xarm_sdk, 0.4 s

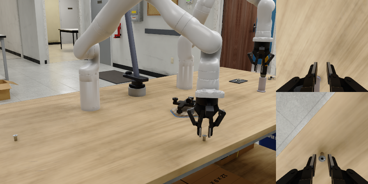R 633 -183 801, 0 0 -100, -70 -71 0, 26. L 459 456 931, 0 0 -100, -87 -50 0, 20. Camera 1216 -934 1189, -76 59 -26, 61 79 0
right.set_servo_cartesian([632.8, -183.3, 801.3, -179.8, 0.0, -44.8])
right.set_gripper_position(257)
left.set_servo_cartesian([459.1, 455.5, 931.4, 179.9, 0.0, -60.2])
left.set_gripper_position(204)

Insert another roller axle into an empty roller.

right.set_servo_cartesian([632.7, -183.4, 801.1, -179.8, 0.0, -44.8])
right.set_gripper_position(18)
